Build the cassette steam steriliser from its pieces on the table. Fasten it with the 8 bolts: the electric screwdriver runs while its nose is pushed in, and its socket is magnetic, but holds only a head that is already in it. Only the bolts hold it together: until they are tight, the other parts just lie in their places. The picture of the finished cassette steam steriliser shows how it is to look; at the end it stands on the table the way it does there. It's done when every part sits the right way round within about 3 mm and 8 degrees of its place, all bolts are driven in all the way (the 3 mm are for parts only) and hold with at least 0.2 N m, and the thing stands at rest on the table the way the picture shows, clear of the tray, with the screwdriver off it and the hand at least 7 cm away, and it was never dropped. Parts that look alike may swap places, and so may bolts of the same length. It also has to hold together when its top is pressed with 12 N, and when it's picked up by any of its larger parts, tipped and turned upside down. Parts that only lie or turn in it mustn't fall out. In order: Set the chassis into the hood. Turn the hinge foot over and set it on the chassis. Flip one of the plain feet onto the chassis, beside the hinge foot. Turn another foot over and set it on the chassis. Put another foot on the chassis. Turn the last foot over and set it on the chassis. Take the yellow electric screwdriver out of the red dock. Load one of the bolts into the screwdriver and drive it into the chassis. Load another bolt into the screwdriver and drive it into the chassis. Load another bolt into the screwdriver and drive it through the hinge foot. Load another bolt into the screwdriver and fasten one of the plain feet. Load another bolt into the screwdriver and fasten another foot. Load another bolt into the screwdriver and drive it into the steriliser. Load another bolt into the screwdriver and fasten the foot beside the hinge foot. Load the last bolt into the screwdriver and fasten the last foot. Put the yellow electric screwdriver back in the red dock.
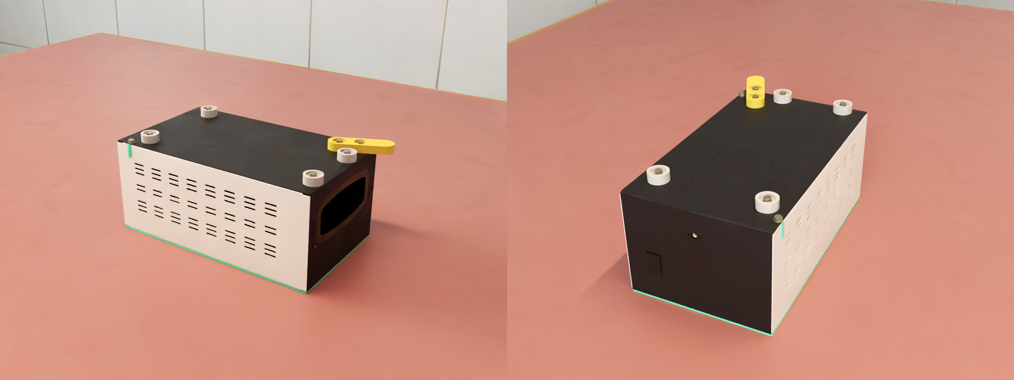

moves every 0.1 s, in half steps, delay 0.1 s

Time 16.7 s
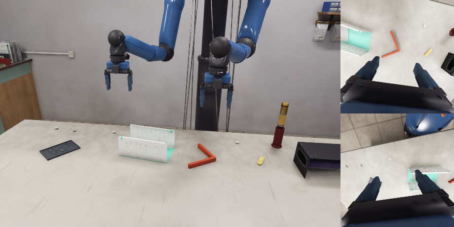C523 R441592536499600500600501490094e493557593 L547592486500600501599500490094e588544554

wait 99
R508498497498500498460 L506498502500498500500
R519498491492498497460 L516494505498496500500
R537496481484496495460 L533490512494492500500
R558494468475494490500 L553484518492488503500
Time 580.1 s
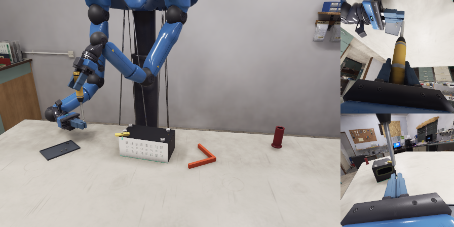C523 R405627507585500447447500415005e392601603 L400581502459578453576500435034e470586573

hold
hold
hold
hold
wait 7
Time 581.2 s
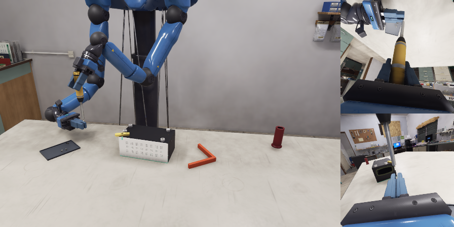C523 R405627507585500447447500415005e392601603 L400581502459578453576500435034e470586573

hold
hold
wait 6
L502492502
L502484502
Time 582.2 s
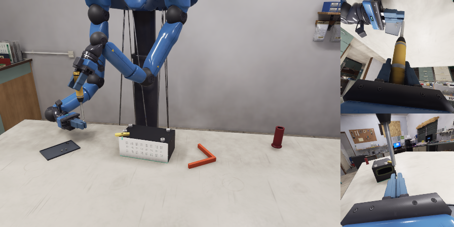C523 R405627507585500447447500415005e392601603 L400581502459578453576500435034e470586573

L516478499
R500500500500500500497 L534476498500498500500
R508494499500498504500 L558482498500496500500
R518486499500494506500 L580490496500494500500
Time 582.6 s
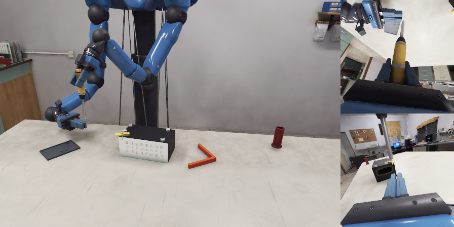C523 R404627507585500447447500415005e392601603 L404576502459578452576500435034e470585571

R534476496503490510509 L594498494500492500500
R550464493503486518497 L600504493500492500500
R562456492504482522500 L602506493500492500500
R568454491504480524500 L604506493500492500500
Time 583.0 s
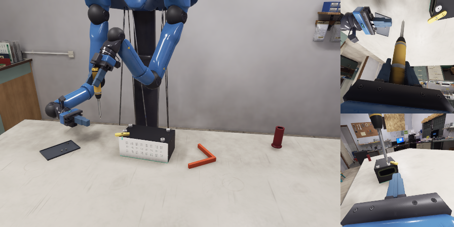C523 R412621506588509454454497411000e393601603 L423576501461578450579500439034e479590572

R573462489506478526500 L604506493500492500500
R579472487506478526500 L604506495500492498500
R585484486504478526500 L606506495502490498500
R591496486504478526500 L606504495502492500500
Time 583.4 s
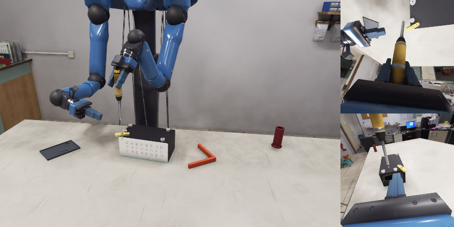C523 R428613503591527469470493405000e395600598 L446577499465578448583500444034e491594575

R591504486506478526500 L604504495500492500500
R587504486506478526500 L602502493500492500500
R587506486506478526500 L602502493500492498500
R587508488506478526500 L602502495500492498500
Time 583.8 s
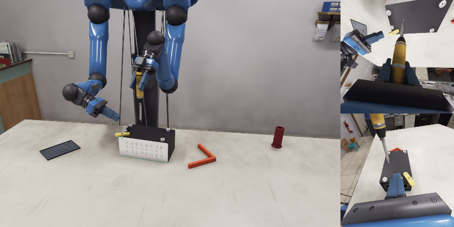C523 R449613500588546486489492401000e400597586 L470579498467578446586501449034e501597577

R587512488504480526500 L598506495500492500500
R585516486504480526500 L588510494500492500500
R577520487504482522500 L568512495500494500500
R566520491503484518500 L546516497500496500500
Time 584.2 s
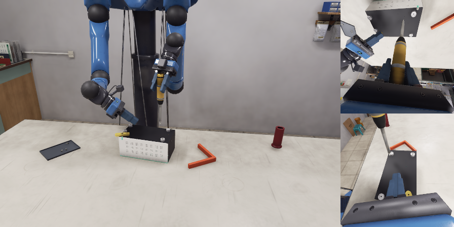C523 R469616497578563502506496400000e409590573 L491580496471578444589501454034e508598579

R548522497503490512500 L524516498
R530524498500496506500 L506512500
R514520499500498504500
R506512500 L498500502
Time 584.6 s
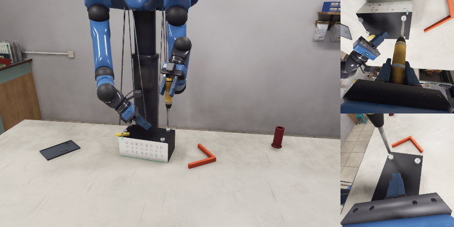C523 R480622495570570510515499401000e417584566 L498584496471578444590501456034e511598581

R502506500
hold
hold
R500500502
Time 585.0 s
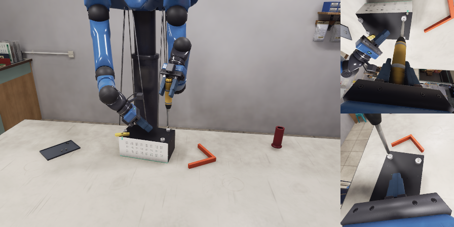C523 R481623495570571511516499401000e417583565 L498584496472578444590501456034e510599582

hold
hold
hold
hold
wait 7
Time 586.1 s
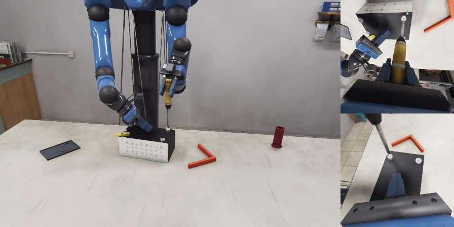C523 R481623495570571510516499401000e417583565 L498584496472578444590501456034e510599582

hold
R500504500
R500510500
R500512500
R500512502
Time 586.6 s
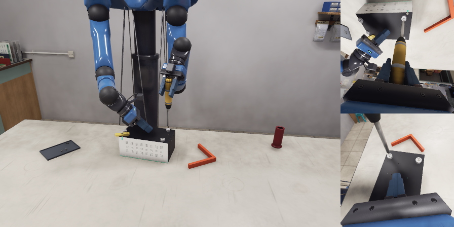C523 R481625495570571510516499401000e417583565 L498584496472578444590501456034e510599582

R500514502
R500512502
hold
R500510502
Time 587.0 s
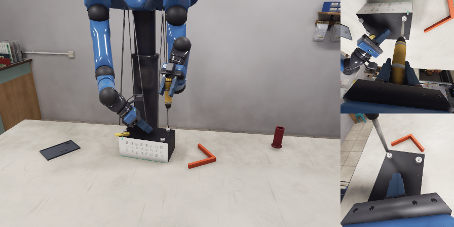C523 R481625495570570510516499401000e417583565 L498584496472578444590501456034e510599582

hold
R500508502
hold
hold
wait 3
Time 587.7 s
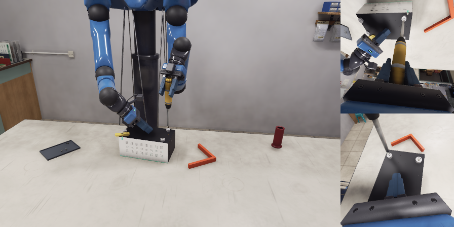C523 R481625495570571510515499401000e417583565 L498584496472578444590501456034e510599582

hold
hold
hold
hold
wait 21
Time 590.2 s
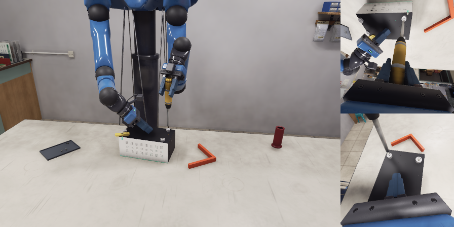C523 R481625495570571510515499401000e417583565 L498584496472578444590501456034e510599582

hold
hold
hold
hold
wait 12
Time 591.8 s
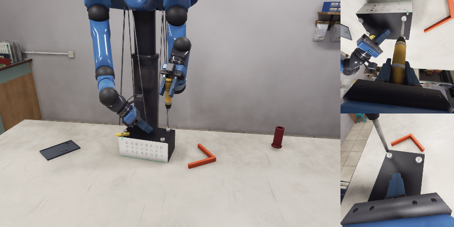C523 R481625495570571510515499401000e417583565 L498584496472578444590501456034e510599582

hold
hold
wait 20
L502500500
L502504500
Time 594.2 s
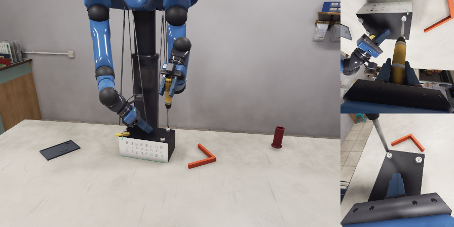C523 R481625495570571510515499401000e417583565 L498584496472578444590501456034e510599582

L502506500
L502506500
L502506500
L502506500
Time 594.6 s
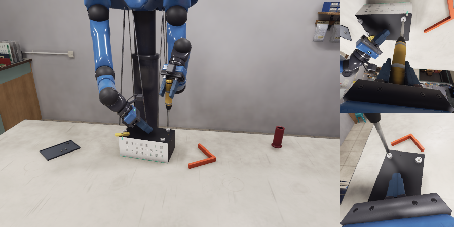C523 R481625495570571510515499401000e417583565 L498586496472578444590501456034e511599583

L500504500
L498504498
R500510502
L500502498500500500500
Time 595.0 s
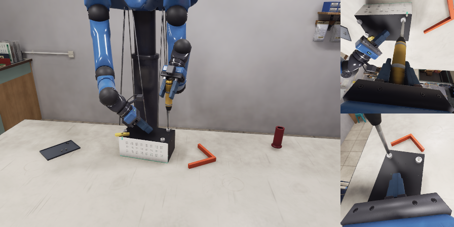C523 R481625495570571510515499401000e417583565 L498586496472578444590500456034e510599584

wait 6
L500500498
L500498498
hold
hold
L500498498
R500508502
hold
L500496500
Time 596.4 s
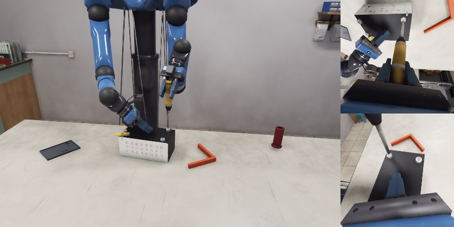C523 R481625495570570510515499401000e417583565 L498586496472578444590500456034e510599583

L500492500
L500488500
L502488500
L502490500
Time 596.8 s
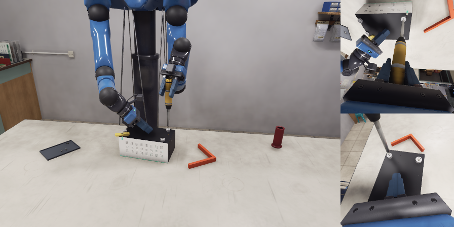C523 R481625495570571510515499401000e417583565 L498584496472578444590500456034e510599582

hold
R500510502
hold
R500508502
L500500498
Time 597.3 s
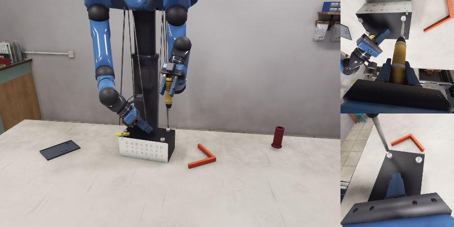C523 R481625495570570510515499401000e417583565 L498584496472578444590500456034e511598581

hold
R500510502
hold
hold
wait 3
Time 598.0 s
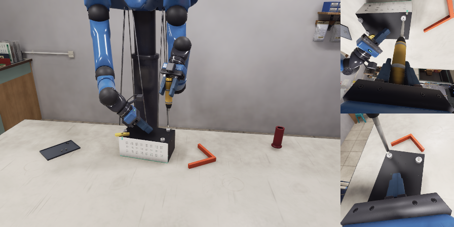C523 R481625495570570510516499401000e417583565 L498584496472578444590500456034e511598581

hold
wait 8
L500500500
L500504500
L500508500
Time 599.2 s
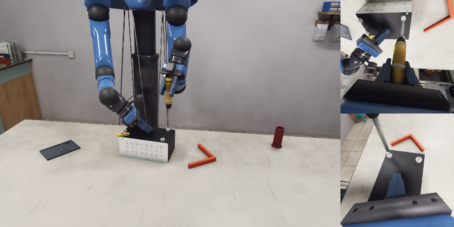C523 R481625495570570510516499401000e417583565 L498584496472578444590500456034e511598581

L500508500
L500508502
L500506502
L500504500
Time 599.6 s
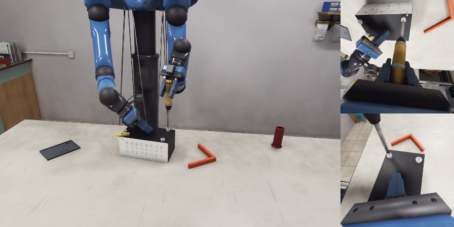C523 R481625495570570510516499401000e417583565 L498586496472578444590500456034e510599583

L500504498
L500504498
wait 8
L500500498
hold
hold
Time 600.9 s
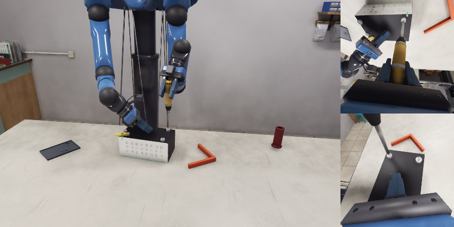C523 R481625495570570510515499401000e417583565 L498586496472578444590500456034e510599584

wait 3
L500498500
L500496498
L500492498
L502488498
L502486498
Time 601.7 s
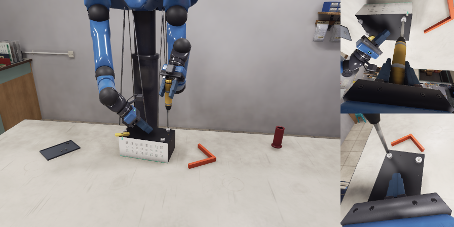C523 R481625495570570510515499401000e417583565 L498585496472578444590500456034e510599583

hold
hold
hold
hold
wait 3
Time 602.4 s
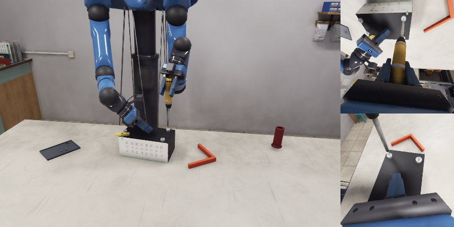C523 R481625495570570510515499401000e417583565 L498584496472578444590500456034e511599582

hold
hold
hold
hold
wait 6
